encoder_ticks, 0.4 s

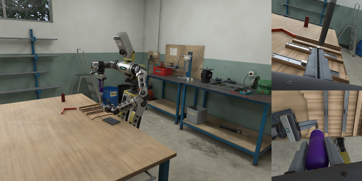R joints 93 -4 -81 75 -90 99 69, 417 97 285, 0 0 -100, 18 -98 0, 34. L joints 27 47 -61 81 -18 53 -122, 416 107 98, 16 -99 -3, -99 -16 0, 2. Torso joints 436. Base. Camera 1187 1719 708, -57 -78 -25, -81 58 3
3103,1998,1130,2900,1026,3175,2838,34,2356,2586,1357,2965,1843,2653,661,2,436,0,0,2048

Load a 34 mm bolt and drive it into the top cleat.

3100,1995,1126,2892,1021,3170,2832,24,2356,2586,1357,2966,1843,2653,661,0,436,0,0,2048
